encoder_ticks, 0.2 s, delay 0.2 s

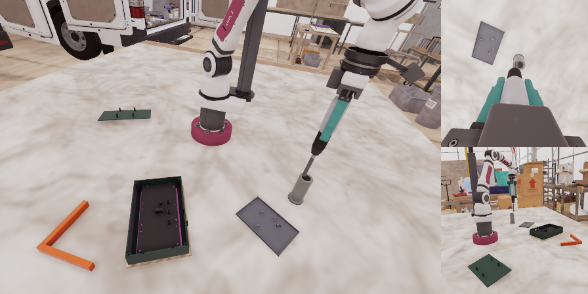R joints -52 22 85 -25 86 134, 258 328 1022, 0 0 -100, -96 29 0, 34. Camera 697 155 1258, -78 -12 -62, -23 97 10
1457,2295,3019,1761,3031,3568,34

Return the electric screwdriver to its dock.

1428,2343,3055,1793,2943,3644,0
